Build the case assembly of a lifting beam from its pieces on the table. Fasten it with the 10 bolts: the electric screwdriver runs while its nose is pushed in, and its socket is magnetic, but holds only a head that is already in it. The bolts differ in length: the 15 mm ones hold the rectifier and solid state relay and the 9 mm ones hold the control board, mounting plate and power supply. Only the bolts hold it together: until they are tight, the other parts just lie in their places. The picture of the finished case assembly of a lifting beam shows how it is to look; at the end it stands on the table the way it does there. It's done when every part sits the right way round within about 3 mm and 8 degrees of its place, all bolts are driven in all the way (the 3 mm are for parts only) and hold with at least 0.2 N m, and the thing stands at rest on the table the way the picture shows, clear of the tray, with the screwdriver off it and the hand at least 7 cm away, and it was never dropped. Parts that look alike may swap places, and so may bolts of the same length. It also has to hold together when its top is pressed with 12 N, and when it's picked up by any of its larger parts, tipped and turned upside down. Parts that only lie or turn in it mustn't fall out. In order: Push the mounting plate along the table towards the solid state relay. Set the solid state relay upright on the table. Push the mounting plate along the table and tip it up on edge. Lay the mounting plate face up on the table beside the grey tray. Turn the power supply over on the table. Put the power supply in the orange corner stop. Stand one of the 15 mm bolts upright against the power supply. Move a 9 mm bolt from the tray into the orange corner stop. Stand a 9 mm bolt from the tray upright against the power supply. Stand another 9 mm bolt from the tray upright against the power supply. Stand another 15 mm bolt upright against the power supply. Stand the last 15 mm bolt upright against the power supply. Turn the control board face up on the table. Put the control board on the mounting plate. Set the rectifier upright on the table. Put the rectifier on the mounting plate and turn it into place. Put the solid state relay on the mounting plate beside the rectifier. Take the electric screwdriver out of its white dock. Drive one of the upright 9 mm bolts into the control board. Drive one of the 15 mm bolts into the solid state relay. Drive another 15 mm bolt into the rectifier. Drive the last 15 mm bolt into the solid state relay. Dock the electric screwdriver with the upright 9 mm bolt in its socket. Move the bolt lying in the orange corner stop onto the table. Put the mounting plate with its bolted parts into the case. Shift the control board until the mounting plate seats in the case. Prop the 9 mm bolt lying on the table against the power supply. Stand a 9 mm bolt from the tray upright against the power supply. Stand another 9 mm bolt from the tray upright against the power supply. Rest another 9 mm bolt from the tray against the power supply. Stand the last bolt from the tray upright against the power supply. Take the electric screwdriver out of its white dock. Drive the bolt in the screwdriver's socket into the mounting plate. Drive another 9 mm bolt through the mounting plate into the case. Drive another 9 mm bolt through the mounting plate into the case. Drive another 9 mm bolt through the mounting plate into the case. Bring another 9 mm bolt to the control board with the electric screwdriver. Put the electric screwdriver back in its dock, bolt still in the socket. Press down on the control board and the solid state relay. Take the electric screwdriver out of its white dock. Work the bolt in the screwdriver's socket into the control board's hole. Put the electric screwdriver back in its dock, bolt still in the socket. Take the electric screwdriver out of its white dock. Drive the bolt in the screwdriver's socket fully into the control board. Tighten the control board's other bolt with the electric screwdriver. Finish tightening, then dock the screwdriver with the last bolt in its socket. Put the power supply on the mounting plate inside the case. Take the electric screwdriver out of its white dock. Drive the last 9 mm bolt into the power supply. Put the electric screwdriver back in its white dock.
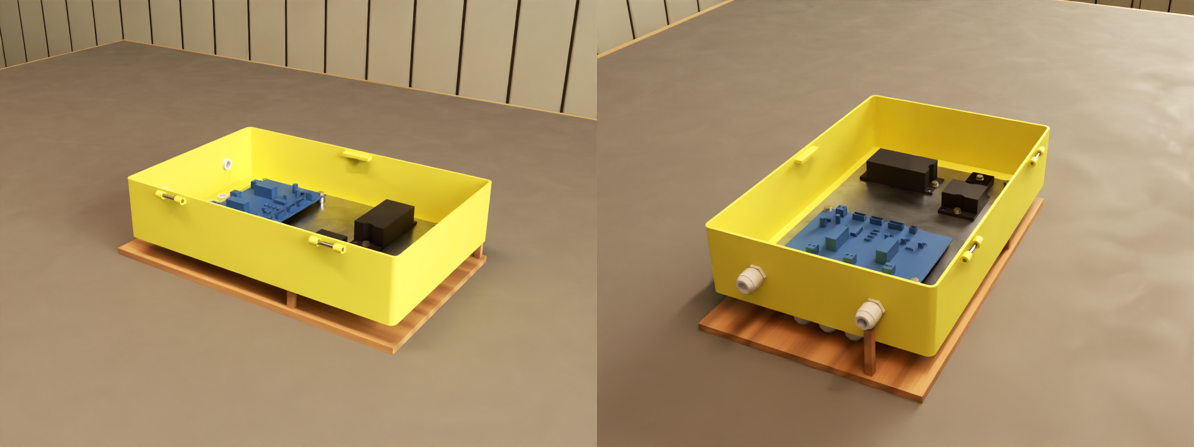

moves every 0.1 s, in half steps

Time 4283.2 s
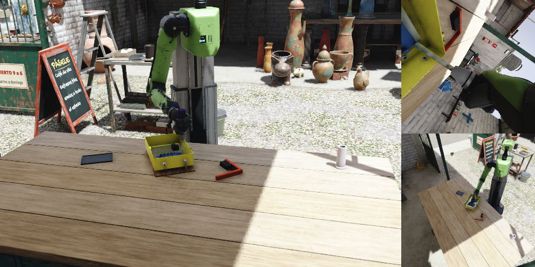C521 R470654664470505405595506470000t536565601i520534573m506533572r491530566e437642785

hold
hold
hold
hold
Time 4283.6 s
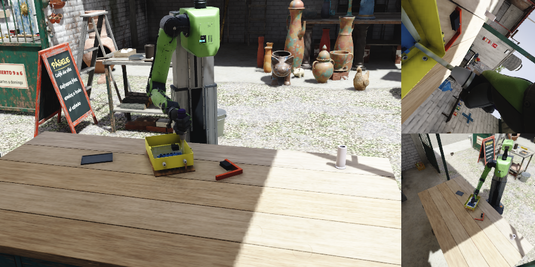C521 R470654664470505405595506470000t537565602i520534573m506533572r491530566e437642785

hold
hold
hold
Rm499512485
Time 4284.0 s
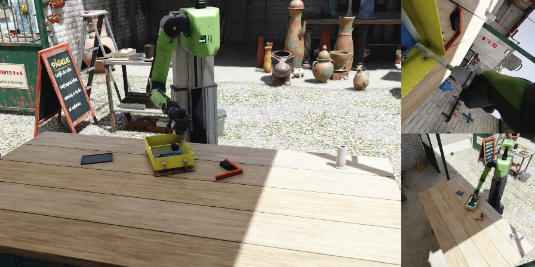C521 R470654664470505405595506470000t537565602i520534573m506533572r491530566e437642785

hold
hold
hold
hold
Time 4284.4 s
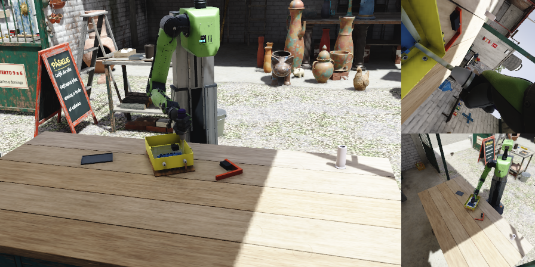C521 R470654664470505405595506470000t537565602i520534573m505533572r491530566e437642785

hold
Rm500512485
hold
hold
